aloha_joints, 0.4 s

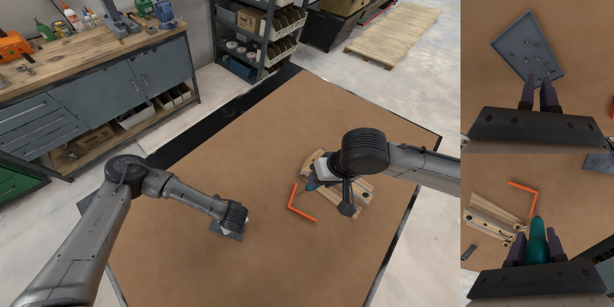R joints 94 64 -94 131 91 -89 67, 389 -269 305, 1 0 -100, -1 100 0, 34. L joints 71 13 -113 117 60 -77 -39, 294 -11 74, 0 0 -100, 48 -88 0, 14. Torso joints 375. Base. Head 0 60. Camera 227 0 747, 50 0 -87, 0 -100 0
[1.233, 0.222, -1.967, 2.050, 1.045, -1.338, -0.682, 0.15, 1.639, 1.112, -1.632, 2.286, 1.593, -1.552, 1.170, 0.37, 0.375, 0.000, 0.000, 0.000, 0.001, 1.046]

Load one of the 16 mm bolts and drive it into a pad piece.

[1.294, 0.172, -2.051, 2.020, 1.077, -1.246, -1.150, 0.15, 1.641, 1.113, -1.631, 2.285, 1.595, -1.553, 1.168, 0.00, 0.375, 0.000, 0.000, 0.000, 0.002, 1.046]
